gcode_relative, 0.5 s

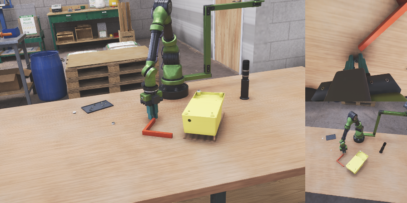R 268 -179 12, 0 0 -100, 36 -93 0, 16. Camera 1510 -410 604, -91 17 -38, 21 97 -7

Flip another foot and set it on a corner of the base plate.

G91 G1 X19.3 Y8.2 Z37.2 A0.0 B0.0 C2.3 S13.5
